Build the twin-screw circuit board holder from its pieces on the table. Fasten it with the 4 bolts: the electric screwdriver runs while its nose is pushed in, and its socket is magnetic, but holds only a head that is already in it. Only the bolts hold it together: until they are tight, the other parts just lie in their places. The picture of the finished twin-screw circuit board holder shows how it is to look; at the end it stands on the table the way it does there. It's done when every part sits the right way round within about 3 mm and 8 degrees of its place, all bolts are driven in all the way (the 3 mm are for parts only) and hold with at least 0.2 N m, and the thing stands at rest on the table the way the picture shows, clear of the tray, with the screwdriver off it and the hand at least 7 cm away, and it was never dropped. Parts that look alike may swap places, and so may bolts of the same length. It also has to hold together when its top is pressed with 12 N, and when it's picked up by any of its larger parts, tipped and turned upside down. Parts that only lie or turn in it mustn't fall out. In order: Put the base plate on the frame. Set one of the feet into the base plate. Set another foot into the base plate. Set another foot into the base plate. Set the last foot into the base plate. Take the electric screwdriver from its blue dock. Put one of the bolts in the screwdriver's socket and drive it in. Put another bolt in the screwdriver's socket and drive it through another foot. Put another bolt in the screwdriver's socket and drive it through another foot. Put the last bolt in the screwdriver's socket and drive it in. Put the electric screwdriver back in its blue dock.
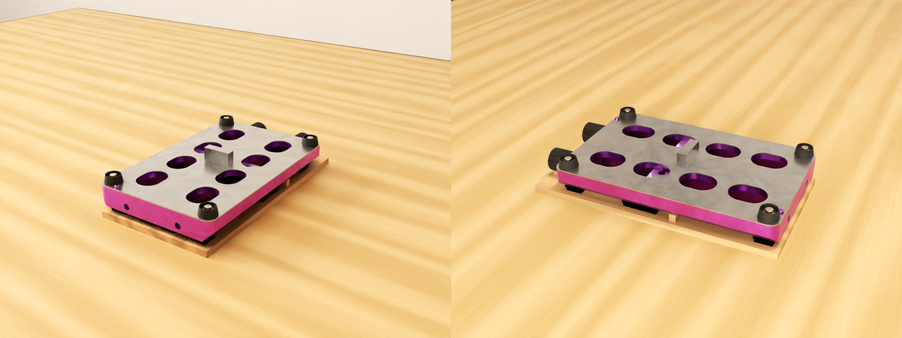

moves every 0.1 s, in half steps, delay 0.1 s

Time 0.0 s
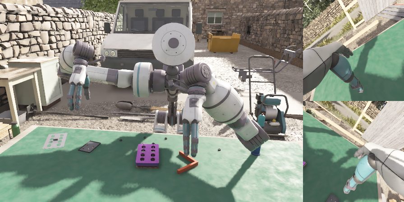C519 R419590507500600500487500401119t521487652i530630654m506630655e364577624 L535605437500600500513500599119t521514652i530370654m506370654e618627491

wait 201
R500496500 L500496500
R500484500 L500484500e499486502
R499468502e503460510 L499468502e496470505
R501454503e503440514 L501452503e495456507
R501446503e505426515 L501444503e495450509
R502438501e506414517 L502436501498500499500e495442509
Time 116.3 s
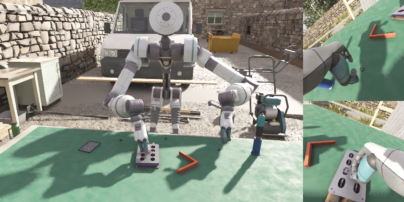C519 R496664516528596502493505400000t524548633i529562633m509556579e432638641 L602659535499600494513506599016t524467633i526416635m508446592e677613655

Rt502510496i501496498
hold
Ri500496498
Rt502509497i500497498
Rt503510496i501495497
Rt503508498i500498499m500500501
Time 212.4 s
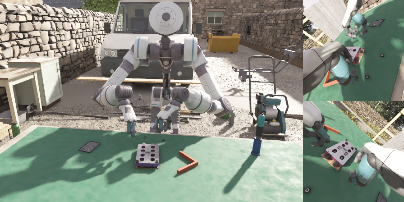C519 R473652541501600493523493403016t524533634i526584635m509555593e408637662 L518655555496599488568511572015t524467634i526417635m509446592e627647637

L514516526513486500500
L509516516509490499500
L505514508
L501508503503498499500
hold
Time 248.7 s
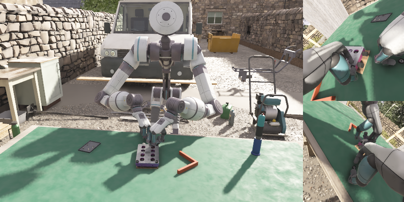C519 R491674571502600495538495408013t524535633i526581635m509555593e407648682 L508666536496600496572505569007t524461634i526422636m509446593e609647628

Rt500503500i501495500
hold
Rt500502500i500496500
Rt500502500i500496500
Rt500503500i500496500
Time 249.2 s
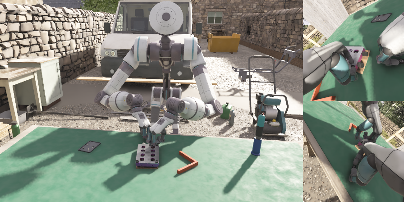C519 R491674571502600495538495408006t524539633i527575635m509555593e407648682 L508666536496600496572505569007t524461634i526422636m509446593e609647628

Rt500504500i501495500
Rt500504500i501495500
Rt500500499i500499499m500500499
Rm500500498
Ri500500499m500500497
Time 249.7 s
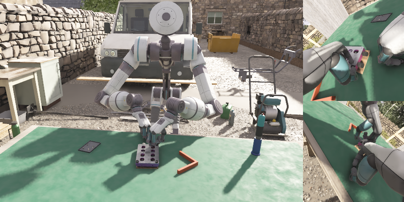C519 R491673571502600495538495408001t524541634i527570636m509555593e407648682 L508666536496600496572505569007t524461634i526422636m509446593e609647628

Rt500501500
Rm500499498
hold
R500502500
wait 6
Re531528514
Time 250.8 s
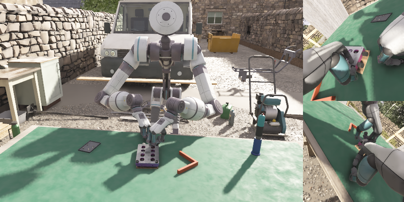C519 R491674571502600495538495408001t524541633i527571635m509554589e407648682 L508666536496600496572505569007t524461634i526422636m509446593e609647628

hold
Rt500501500i500499500
hold
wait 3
Rt501501500
hold
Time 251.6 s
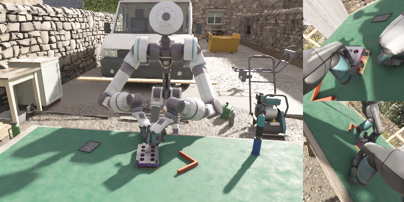C519 R491674571502600495538495408001t524541633i527571635m509554589e411651684 L508666536496600496572505569007t524461634i526422636m509446593e609647628

hold
hold
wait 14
Ri500498499
hold
hold
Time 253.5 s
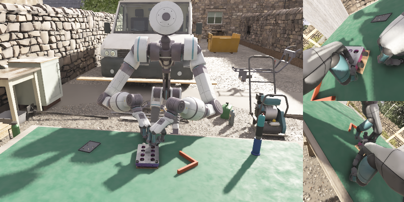C519 R491674571502600495538495408001t524541633i527571635m509554589e411651684 L508666536496600496572505569007t524461634i526422636m509446593e609647628

hold
hold
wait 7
R500500500 L500494500
R499496497 L503484499
R497490497 L513474499
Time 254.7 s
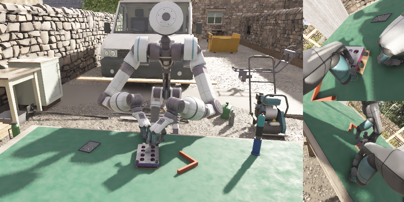C519 R491674571502600495538495408001t524541633i527571635m509554589e411651684 L508665536496600496572505569007t524461634i526422636m509446593e609647628

R496482494 L528470500
R495476492 L546468498498500495500
R492472486 L562464495493498491500
R489470483 L574464491490498488500
R488468481503502499500 L584464493487498482500
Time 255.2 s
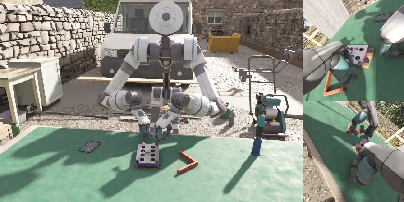C519 R490669569502600495538494408001t525541633i527571635m509554589e410650681 L519657535500600493572505570007t524461634i526422636m509446593e614644627

R487464478 L591466491484498479500
R488464476503502499500 L593472492481496476500
R488468476502504501500 L594476495480496473500
R488470474 L592476498480496473500
R487472472502504501500 L597474498478496473500
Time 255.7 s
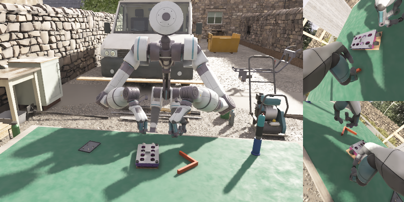C519 R487660563503600497536496407001t525541633i527571635m509554589e410647675 L542650532519596478571502571007t524461634i526422636m509446593e630639629

R487470467502504501500 L598478496478496473500
R487474465503506499500 L598480496479496471500
R488476463 L598484496479494471500
R489482462500506500500 L599486497477494470500
R490484458500506500500 L600486495476496472500
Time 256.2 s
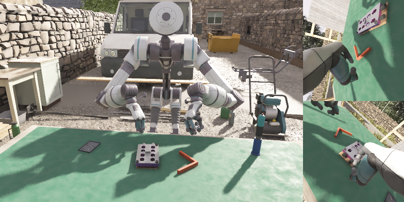C519 R483654555503600498532497405001t525541633i527571635m509554589e411644667 L568644531542583462568499574007t524461634i526422636m509446593e646633635

R494492459500506500500 L599484492478496473500
R495494457499506502500 L597484492478496473500e560468533
R498502459497506501500 L595486491479496471500
R498510459497506501500 L597488492479496471500
R501518462496506500500 L600488490478496473500
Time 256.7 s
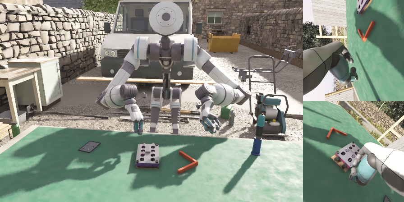C519 R482652544503600498527497404001t525541633i527571635m509554589e415642660 L593639528561562450565498576007t524461634i526422636m509446593e662626644

R506524466 L602488491478496474500
R508530473497504501500 L597492492481496478500e550462542
R508530479 L590492493484498479500
R507528486497502501500 L575492494489498485500
R505526491 L559494497493498491500
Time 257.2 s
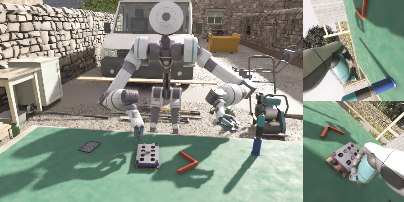C519 R483659537502600496524496403001t525541633i527571635m509554589e419643657 L617636526572540443562498578007t524461634i526422636m509446593e674617655

R505516493 L540494496496498494500
R501510496 L524496498
L511500500
hold
hold
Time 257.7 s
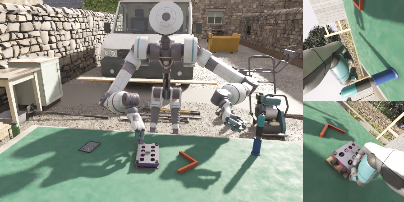C519 R484662536502600495524495403001t525541633i527571635m509554589e421644657 L625634525574536443562497579007t524461634i526422636m509446593e679613659

R500500500
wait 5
Ri500499500
hold
Rt499502499
Ri500498499
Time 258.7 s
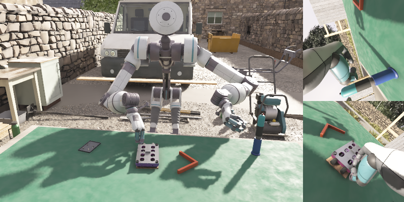C519 R484662536502600495524495403001t525541633i527571636m509554589e421644657 L625634525574536443562497579007t524461634i526422636m509446593e679613659

hold
hold
hold
Rt501501500
hold
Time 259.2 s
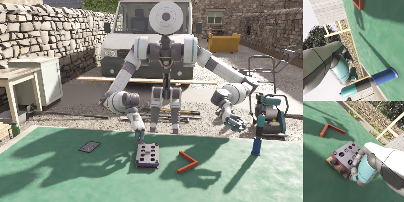C519 R484662536502600495524495403001t524541633i527571636m509554589e421644657 L625634525574536443562497579007t524461634i526422636m509446593e679613659

hold
hold
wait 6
R500502500
R500506500
R502510501
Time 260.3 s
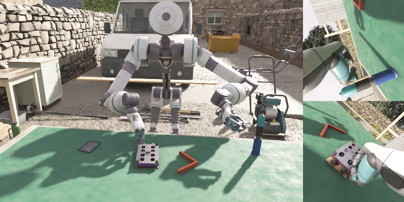C519 R484662536502600495524495403001t524541633i527570636m509554589e421644657 L625634525574536443562497579007t524461634i526422636m509446593e679613659

R502512501
R502512501
R500510500
R502508501
R502506501
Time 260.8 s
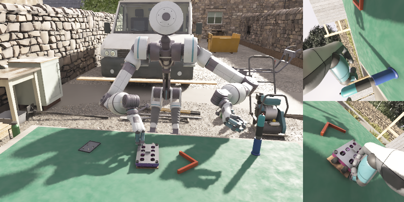C519 R484665536502600495524495403001t524541633i527570636m509554589e421645658 L625634525574536443562497579007t524461634i526422636m509446593e679613659

R502506501
R498504499
hold
hold
hold
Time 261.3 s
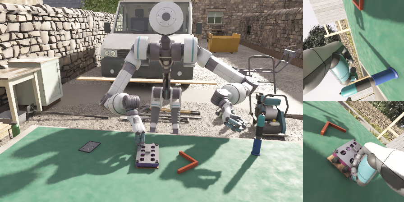C519 R484666536502600495524495403001t524541633i527570635m509554589e422646658 L625634525574536443562497579007t524461634i526422636m509446593e679613659

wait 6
Rt500501500i500499500
Rt500499500i500501500
hold
Rt500498500i500502500
Rt500498500
Rt500497500i499505500m500500501
Ri499506500m500500502
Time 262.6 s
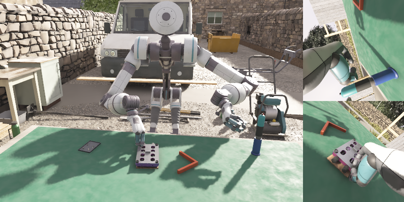C519 R484666536502600495524495403004t524539633i527572635m509554589e422646659 L625634525574536443562497579007t524461634i526422636m509446593e679613659

Rt500499500m500500503
Rt500501500
hold
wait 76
Re486490497
Re463468490
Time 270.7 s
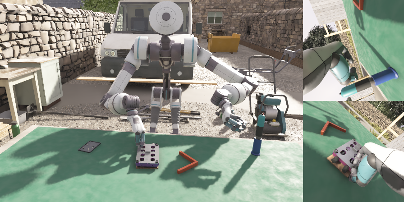C519 R484666536502600495524495403007t524539633i526578635m509554592e422646659 L625634525574536443562497579007t524461634i526422636m509446593e679613659

R501498498e444448483
Re441440480
R500500500e443438481
Re447436482
Re451434482
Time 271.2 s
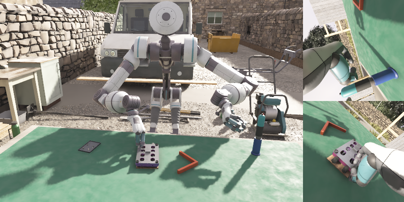C519 R485666536501600495524495403007t524539633i526578635m509554592e410634655 L625634525574536443562497579007t524461634i526422636m509446593e679613659

Re456434479
Re461434479
R500500500e465434478
Re467434479
Re475444482
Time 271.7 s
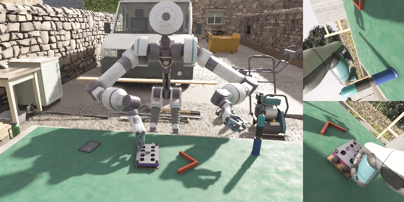C519 R485666536501600495524495403007t524539633i526578635m509554592e400618649 L625634525574536443562497579007t524461634i526422636m509446593e679613659

hold
hold
hold
hold
hold
hold
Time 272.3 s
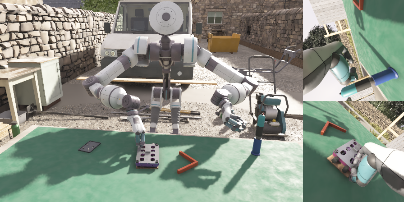C519 R485666536502600495524495403007t524539633i526578635m509554592e397611647 L625634525574536443562497579007t524461634i526422636m509446593e679613659

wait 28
R500492500t500496500i500504500
R500482500t500494500i499506500
R489472500500502500500
R475466499500504500500
R458462499500512500500e477476511
R447462499500522500500
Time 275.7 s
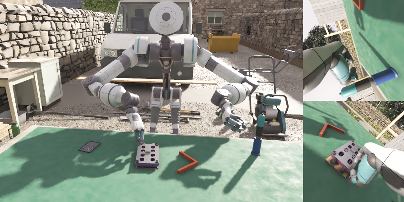C519 R483661536502600495523495403015t524533633i525584636m509554592e395609647 L625634525574536443562497579007t524461634i526422636m509446593e679613659

R440468501500530500500
R436476500500536500500
R435482501500538500500
R437486502502540501500e488492510
R439490503501540503500
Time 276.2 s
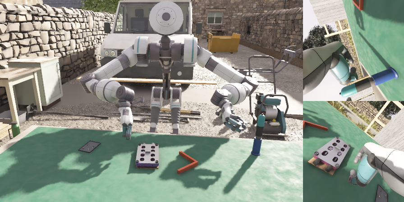C519 R468654536501600495497495400016t524533633i525584636m509554592e390606652 L625634525574536443562497579007t524461634i526422636m509446593e679613659

R442490500501540503500
R442496500501538503500
R443498498500538500500
R444502500500540500500
R444504500501540503500e503500497
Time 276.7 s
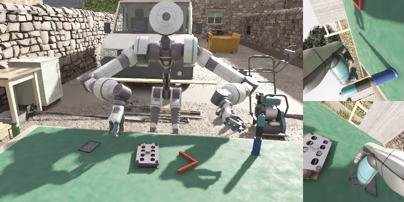C519 R453652536500600495465495407016t524533633i525584636m509554592e389606654 L625634525574536443562497579007t524461634i526422636m509446593e679613659

R445504499501540503500
R446502497501540503500
R447504499502540501500
R447506499502538501500
R445512499501538503500e507504492
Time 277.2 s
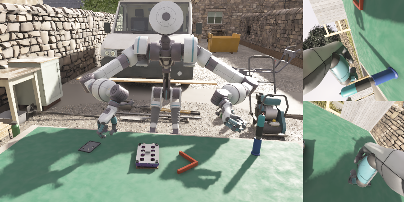C519 R439652536498600496435496424016t524533633i525584636m509554592e390607653 L625634525574536443562497579007t524461634i526422636m509446593e679613659

R443514498501538503500
R441516497501540503500
R441518499500540500500
R442522500500538500500
R445522499502534501500e510504491
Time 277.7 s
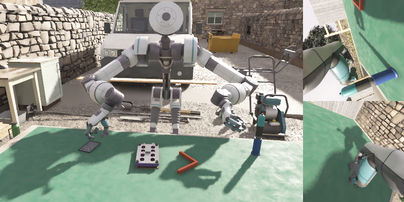C519 R424656536497600497413496450016t524533633i525584636m509554592e392609652 L625634525574536443562497579007t524461634i526422636m509446593e679613659

R451520499501528503500
R458518499501522503500
R470516501499514502500
R481512499499508502500
R491508501
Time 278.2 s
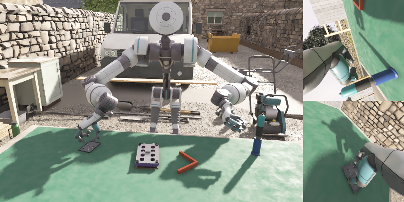C519 R413660536497600499404497471016t524533633i525584636m509554592e393610650 L625634525574536443562497579007t524461634i526422636m509446593e679613659

hold
hold
hold
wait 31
Lt509495502i501497499m499499502
Lt538479501i502490498m499493515
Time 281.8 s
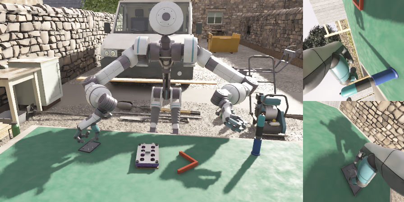C519 R412661536496600499404496472016t524533633i525584636m509554592e394610651 L625634525574536443562497579007t524461634i526422636m509446593e679613659

Lt555459490i504484496m498477532
Lt549443473i505484496m498458537
Lt522442463i504490497m499464525
Lt500458471i503493498m500479511
Lt497481486m501487503
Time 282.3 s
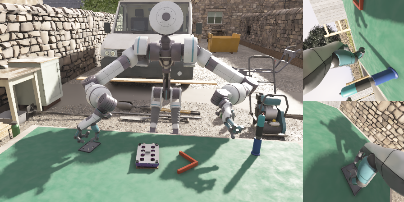C519 R412661536496600499404496472016t524533633i525584636m509554592e394610651 L625634525574536443562497579000t589403612i532403631m506408634e679613659

Lt497493496
Lt499498499
Lt498499500
hold
hold
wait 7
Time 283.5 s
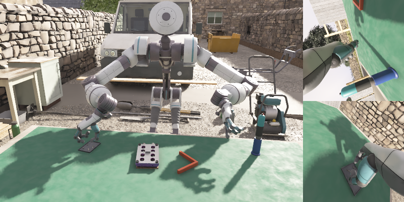C519 R412661536496600499404496472016t524533633i525584636m509554592e394610651 L625634525574536443562497579000t583382598i533399630m507395637e679613659

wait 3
L502500501
L507500498
L513500499
L522500498498500499500
L529500496
L538500495
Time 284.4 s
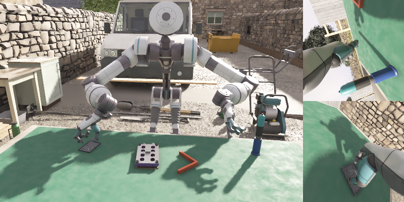C519 R412661536496600499404496472016t524533633i525584636m509554592e394610651 L628634525574535443562498579000t583382598i533399630m507395637e680612660

L544500495
L553500494
L558500494
L562498493
L562500493e525458518
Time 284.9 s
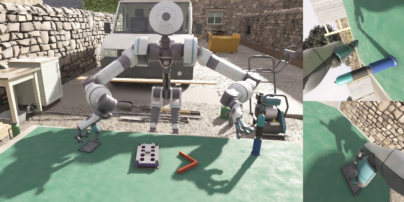C519 R412661536496600499404496472016t524533633i525584636m509554592e394610651 L640634523574535443562498579000t583382598i533399630m507395637e685606664

L560502493
L556500493
L550500497500500500500
L544498502
L533500510
